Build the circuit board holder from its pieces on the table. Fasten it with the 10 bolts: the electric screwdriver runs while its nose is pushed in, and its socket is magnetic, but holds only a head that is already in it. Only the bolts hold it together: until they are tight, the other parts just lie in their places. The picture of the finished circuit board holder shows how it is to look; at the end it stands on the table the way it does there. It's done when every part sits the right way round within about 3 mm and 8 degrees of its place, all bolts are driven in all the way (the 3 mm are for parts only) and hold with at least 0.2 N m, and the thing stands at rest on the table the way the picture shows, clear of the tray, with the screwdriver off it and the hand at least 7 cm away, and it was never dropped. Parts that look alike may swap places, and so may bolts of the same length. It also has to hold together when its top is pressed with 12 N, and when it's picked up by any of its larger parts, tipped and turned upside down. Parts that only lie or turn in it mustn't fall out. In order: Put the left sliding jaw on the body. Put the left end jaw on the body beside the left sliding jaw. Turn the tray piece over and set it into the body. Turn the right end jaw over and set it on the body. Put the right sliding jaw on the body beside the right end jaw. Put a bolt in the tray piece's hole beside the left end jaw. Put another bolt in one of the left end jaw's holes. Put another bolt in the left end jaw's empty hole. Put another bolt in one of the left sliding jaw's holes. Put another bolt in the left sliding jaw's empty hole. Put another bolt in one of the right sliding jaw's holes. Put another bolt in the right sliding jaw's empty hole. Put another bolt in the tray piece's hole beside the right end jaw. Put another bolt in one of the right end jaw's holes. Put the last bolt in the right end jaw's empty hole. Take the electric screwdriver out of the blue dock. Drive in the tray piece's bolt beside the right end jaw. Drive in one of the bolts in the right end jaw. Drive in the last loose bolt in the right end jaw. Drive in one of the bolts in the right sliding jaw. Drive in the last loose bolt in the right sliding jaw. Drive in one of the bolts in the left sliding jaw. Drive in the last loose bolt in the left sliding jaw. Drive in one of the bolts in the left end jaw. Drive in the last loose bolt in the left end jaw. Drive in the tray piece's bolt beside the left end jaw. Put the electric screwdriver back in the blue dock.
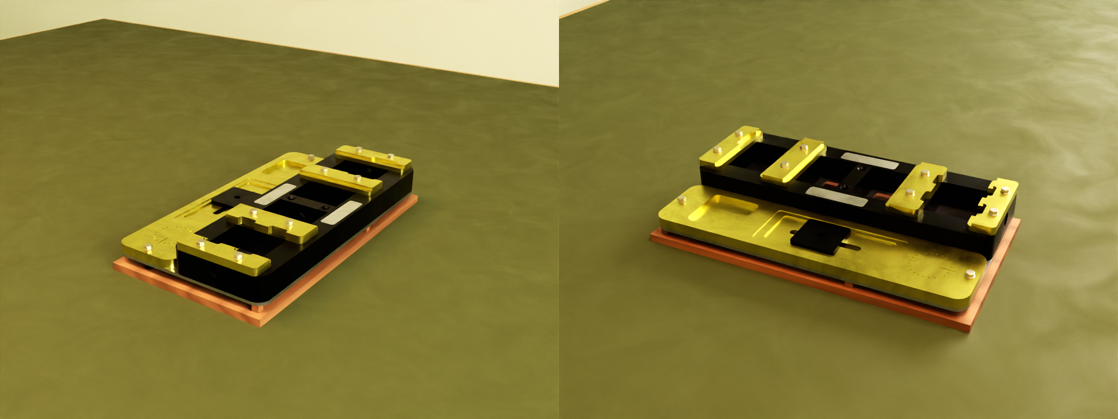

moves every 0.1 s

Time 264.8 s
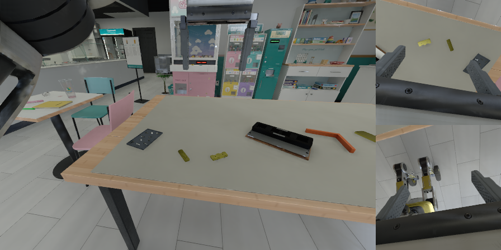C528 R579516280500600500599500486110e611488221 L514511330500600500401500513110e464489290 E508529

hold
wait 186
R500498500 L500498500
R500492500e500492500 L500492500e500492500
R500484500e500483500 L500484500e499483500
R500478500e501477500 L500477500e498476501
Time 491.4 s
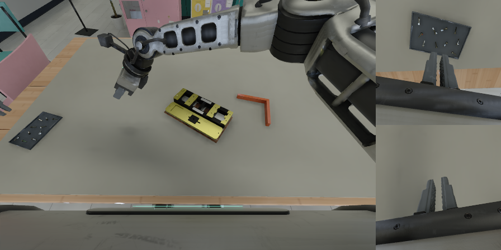C556 R441582331433574499499500600012e543523308 L355586314500600500473500404007e372527244 E500557

L502510509500510500500
L503519517500519501500
L503526525500527501500
L503528527500530500500
L502523521500525500500
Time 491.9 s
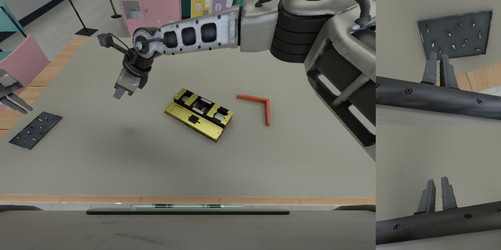C556 R441582331433574499499500600012e543523308 L356598325500600500436500423007e374529255 E500557

L501516514500516500500
L500507507500507500500
L500502502
hold
hold
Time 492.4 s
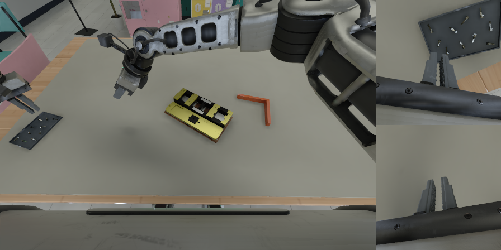C556 R441582331433574499499500600012e543523308 L356601328500600500429500429007e376530260 E500557

hold
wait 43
L500502500
L501509500500499500500
L501516500500497500500
L500518500500497500500
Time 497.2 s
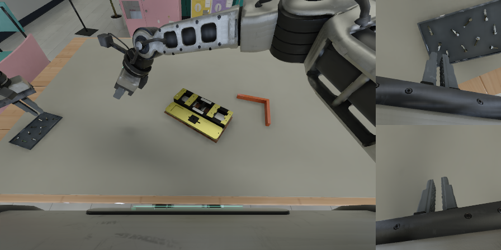C556 R441582331433574499499500600012e543523308 L356604328500600500431500428007e376531261 E500557

L500516499500498500500
L501513500
L501510500501499500500
L500506501
L500504500
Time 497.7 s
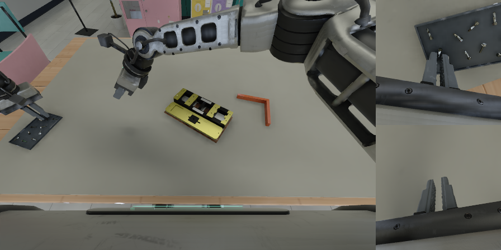C556 R441582331433574499499500600012e543523308 L357611328500600500432500426007e377533262 E500557

L500504500
L500503500
L500502500
L500502500
hold
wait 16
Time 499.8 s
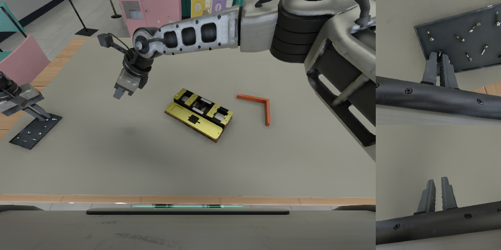C556 R441582331433574499499500600012e543523308 L357612328500600501432500426007e377534262 E500557

L500501500500500500497
hold
L501501500500500500497
hold
hold
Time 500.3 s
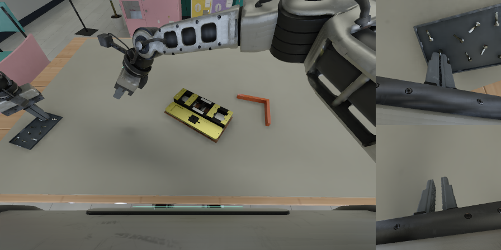C556 R441582331433574499499500600012e543523308 L357612328500600500432500426001e377534262 E500557

L500501500500500500505
hold
hold
hold
hold
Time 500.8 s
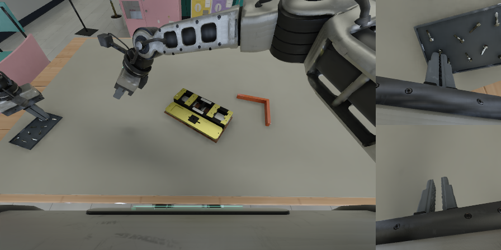C556 R441582331433574499499500600012e543523308 L357612328500600500432500426002e377534262 E500557

hold
hold
L500499500
L500489500
L503477501500499499500
L516471501500496496500
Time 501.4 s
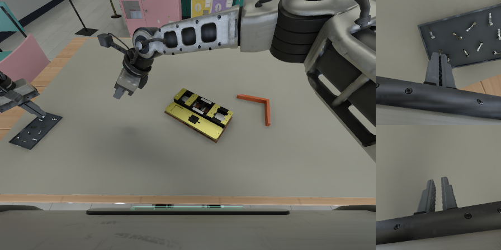C556 R441582331433574499498500600012e543523308 L358606328501600501433501425002e376532261 E500557

L530474501499492492500
L542482501499489488500
L550489501498487485500e499495497
L553493502497485484500
L554493503497485484500
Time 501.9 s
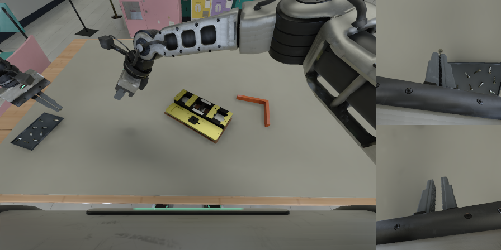C556 R441583331433574499498500600012e543523308 L382599329524597500454512412002e375531258 E500557

L555493502496486484500
L554491500495487484500
L554491500494487484500
L554492500493487485500
L554491502493487485500
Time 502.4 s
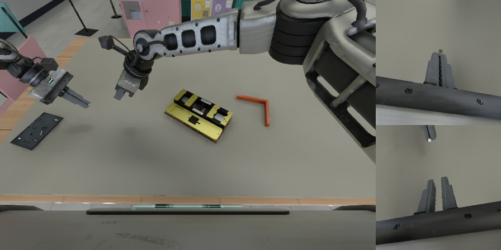C556 R441583331433574499498500600012e543524308 L412594330551586500481512403002e375532259 E500557

L553491502493488485500e503500507
L552491502492489485500
L548492502492490486500
L537495501494492489500
L523496500496495493500
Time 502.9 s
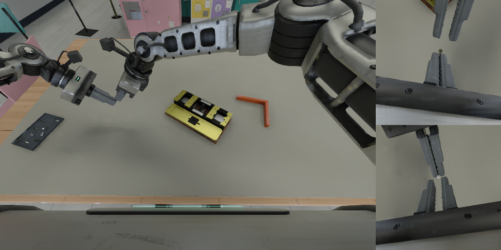C556 R441584331433574499499500600012e543524308 L436592331569572501501501400002e377535263 E500557

L511498499498498496500
hold
L500500500500500500500
hold
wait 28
R498502500
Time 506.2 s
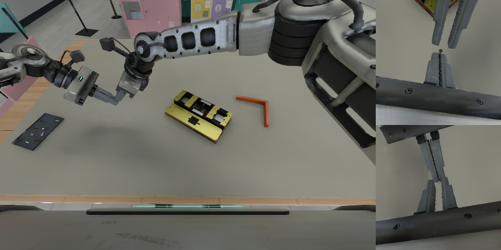C556 R441584331433574499499500600012e543524308 L437591331571571501502500400002e377535263 E500557

R494505501
R492507501
R493506501
R496504500
hold
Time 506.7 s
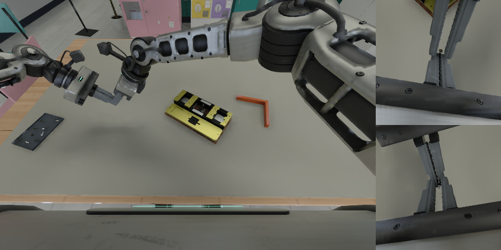C556 R438587331433574499498501600012e540527308 L437591331571571501502500400002e377535263 E500557

R500501500
hold
R500500500500500500488
hold
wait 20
L500500500500500500514
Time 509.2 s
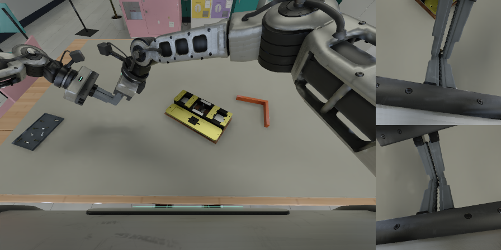C556 R438587331433574499498501600006e540527308 L437591331571571501502500400002e377535263 E500557

L500500500500500500507
hold
hold
R503499501500500499500 L497498500499499500500
R512497502500500497500 L489494500497497501500
R524497503500500494500 L481493499492491503500
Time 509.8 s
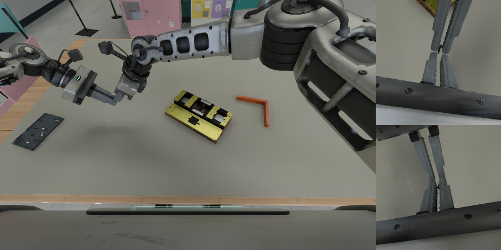C556 R440587332434575499499500600006e541525308 L435590331570571501504498400008e377535263 E500557

R536503507500500488500 L474498497482480506500
R545510510500500482500 L471504495474470508500
R550513512500500479500 L470506494471466510500
R551513513500500479500 L469506493472464510500
R549513512499500479500 L470506494473463510500
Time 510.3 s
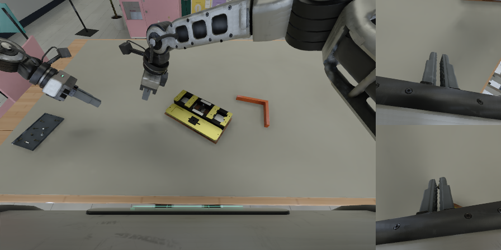C556 R463591337460592500499500600006e547517308 L420591328559581502554462425008e375532258 E500557

R544515510499500480500 L470506495475462510500
R533519508500500482500 L469507496476461510500
R521522505500500485500 L468507496478460510500
R510521502500500489500 L468507495479460510500
R504518501501500492500 L468507495480459509500
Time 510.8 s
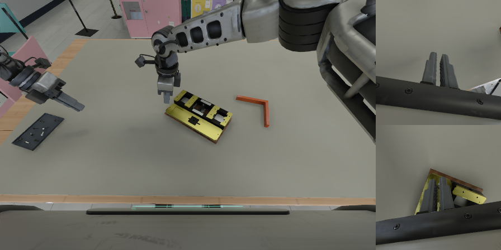C556 R479601341489599499499501600006e542518308 L404595325543590501590457500008e374530254 E500557

R501512500 L469507495482458509500e498495495
R499506500 L469507495484457510500
L470506495486457510500
R500501500 L469507494487457510500
L468506494488456510500
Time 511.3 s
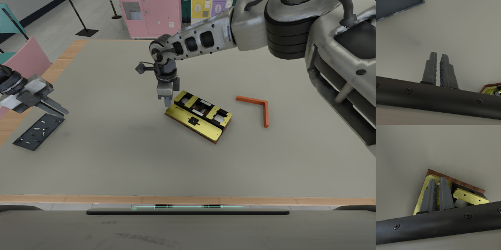C556 R479605341492600500499500600006e540521307 L387599322526597501563482575008e373530251 E500557

L469506495490455510500
L470506495492455510500
L470505495494455510500
L470505495495456510500
L472505495497459509500
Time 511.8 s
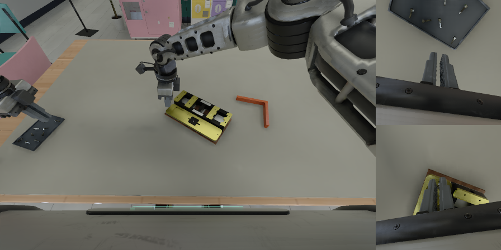C556 R479605341492600500499500600006e540520307 L370602319507600500487500599008e372530249 E500557

L477505496498467507500
L484504497499478505500
L493502500500489502500
hold
hold
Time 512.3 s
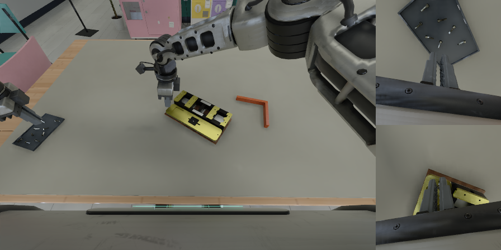C556 R479605341492600500499500600006e540520307 L363604318500600500453500588008e372530249 E500557

L501500500
hold
hold
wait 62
L500502500
R500502500 L499509500500501500500
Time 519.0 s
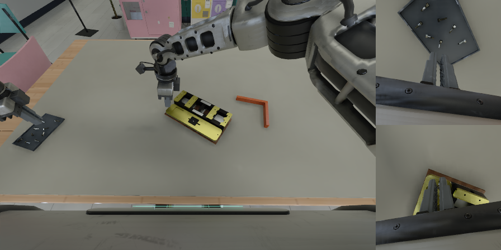C556 R479605341492600500499500600006e540520307 L363604318500600500453500588008e372530249 E500557

R500504500 L499515499500503500500
R500504500 L500517499500503500500
R500503500 L500516500
R500503501 L500513500
L500510500
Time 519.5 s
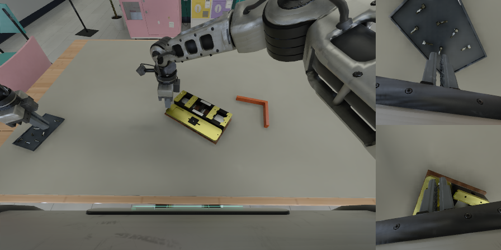C556 R479607341492600500499500600006e539522307 L363612317500600500456500590008e373532251 E500557

R500501500 L500507500
R500501500 L499505500
R501501500 L500504500
R501501501 L500503500
R499500501 L500502500
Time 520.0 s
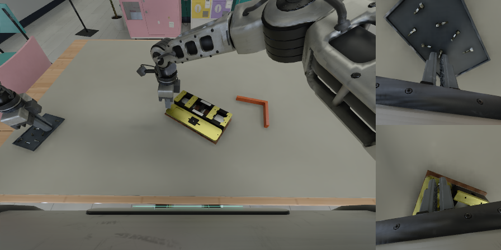C556 R479607341492600500499500600006e539522307 L363615317500600500456500590008e373532251 E500557

R498501500 L500502500
R499501499
R500502498 L500502500500501500500
R500502500
hold
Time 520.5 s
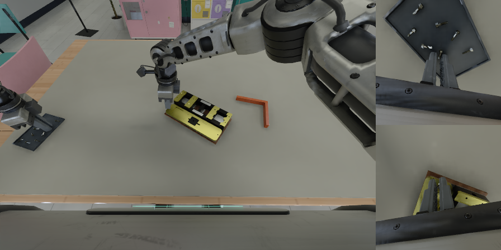C556 R479608341492600500499500600006e539522307 L363615318500600500457500590008e373533252 E500557

hold
hold
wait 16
R500502500500500500505 L500502500500500500497
R500504500
R500505500
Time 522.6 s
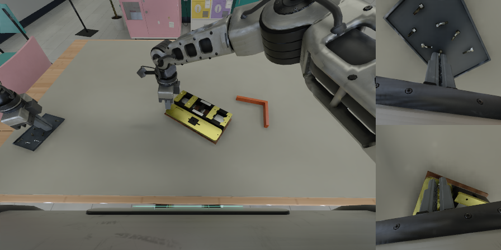C556 R479609341492600500499500600006e539523307 L363615318500600500457500590002e373533252 E500557

R500503500 L500502501500500500497
R500502500
hold
R500501500499500500515 L500502500500500500505
R500501500499500500506
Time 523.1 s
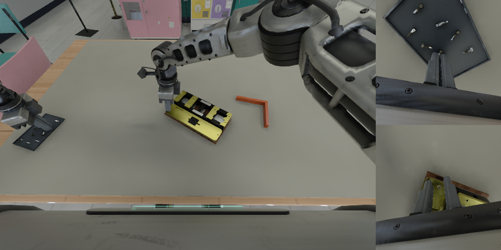C556 R479609341492600499499501600021e539524308 L363615318500600500457500590002e373533252 E500557

R500501500500500500495
R500500500
R500500501500500500497
hold
L500495500
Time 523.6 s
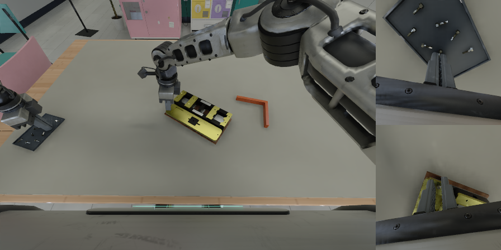C556 R479610341492600499499500600012e539524308 L363615318500600500457500590002e373533252 E500557

L499484501
R500497499 L503475502501504499500
R500493499 L512473503501513497500
R500490500 L520479503501525495500
R500487500 L525487503501535492500
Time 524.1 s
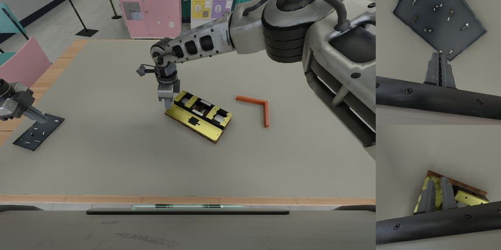C556 R479607341492600499499501600012e539522307 L369603319506600501482500598002e372530249 E500557

R499484500 L529494503503541491500
R497482499 L531496504505543491500
R494483498500500502500 L532495504507543491500
R490484498500500505500 L532494505508543490500
R485487497500500508500 L532495506509543490500
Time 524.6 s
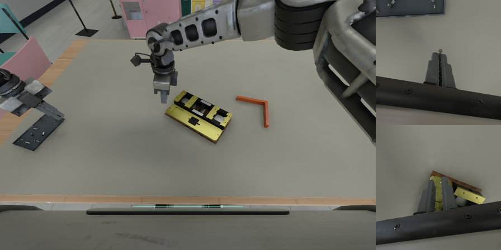C556 R476598340489599500499500600012e541517307 L384601321522598501550488586002e373531250 E500557

R479490496500500510500 L531496506511542491500e502499507
R476492494500500512500 L531496506513542491500
R475492493500500513500 L531495505515542491500
R476493493500500512500 L532496505516541490500
R476492494500500512500 L533495505517540490500
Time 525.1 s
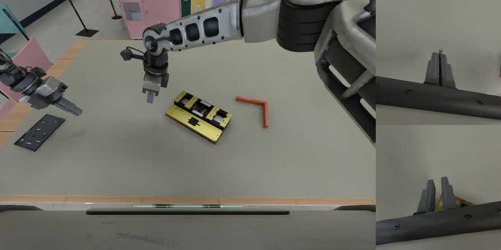C556 R463594337466594499499500600012e543518308 L403599325540591501591460513002e374533254 E500557

R476492494500500512500 L532494505518539491500
R475491494500500513500 L532493505520539491500
R475491494500500513500 L532494505522538490500e502501507
R476491493500500512500 L531494505523537490500
R477492493500500511500 L531494504524536491500
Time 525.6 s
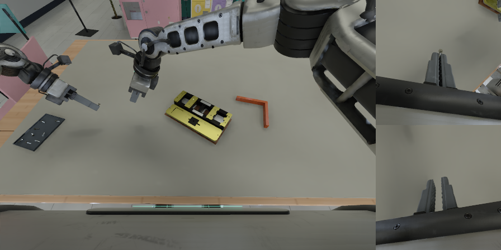C556 R450589333446584499499500600012e544520308 L420595328556583502565458437002e375533257 E500557

R479492494500500511500 L531495504525536491500
R483494495500499510500 L530495505526535491500
R486495496500500508500 L530495506527533490500
R488496497500500506500 L526496505525528491500
R491497497500500504500 L520497504520522494500
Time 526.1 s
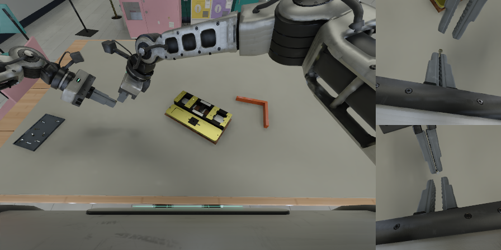C556 R442586331435576499499500600012e543524308 L434593330568573501515488402002e377537262 E500557

R495498499500500503500 L513497502513514496500
L506499501506506498500
hold
L500500500
hold
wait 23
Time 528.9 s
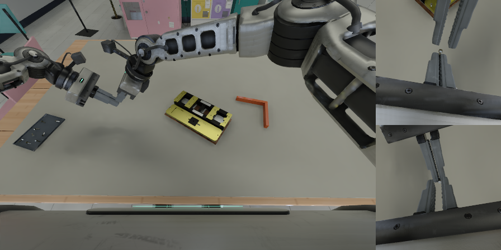C556 R441586331433574499499500600012e543525308 L437592331571571501502500400002e378539263 E500557

R497502500
R494506500
R493507500
R494506501
R496504500
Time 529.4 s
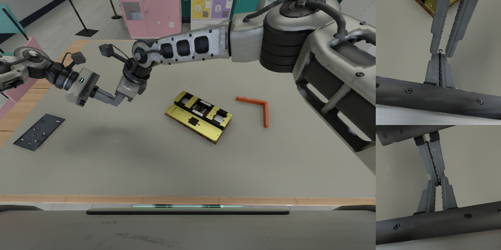C556 R438588331433574499498501600012e540527308 L437592331571571501502500400002e378539263 E500557

hold
hold
hold
R500500500500500500488
hold
hold
